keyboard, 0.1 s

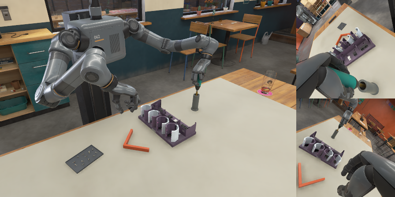R -91 438 658, 1 100 0, 88 -1 48, 23, tips 17 27 123, 25 66 125, 6 66 125, -13 40 67. L 296 533 1084, 15 99 -1, 72 -10 69, 28, tips 17 -25 123, 26 -71 124, 6 -68 124, -14 -43 56. Base. Camera 731, -1 51 86, 100 1 0

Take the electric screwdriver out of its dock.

L> r15 x15
